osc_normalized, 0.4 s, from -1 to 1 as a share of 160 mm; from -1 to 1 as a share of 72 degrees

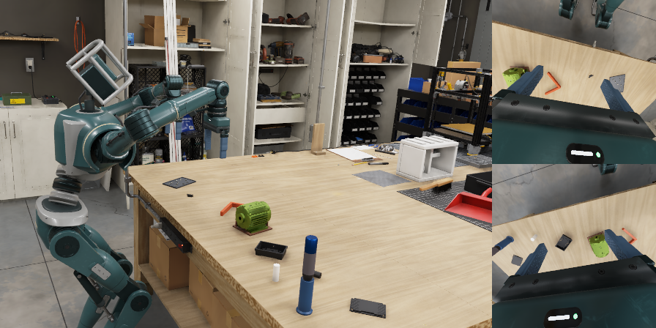R 352 -438 374, 0 0 -100, 0 100 0, 110. L 349 -46 346, 0 0 -100, 0 100 0, 110. Base. Camera -357 -1873 795, 48 83 -28, 87 -49 6

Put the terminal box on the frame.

[0.000, 0.000, 0.000, 0.000, 0.000, 0.000, -1.00, 0.000, 0.000, 0.000, 0.000, 0.000, 0.000, -1.00, 0.045, -0.042, 0.000]
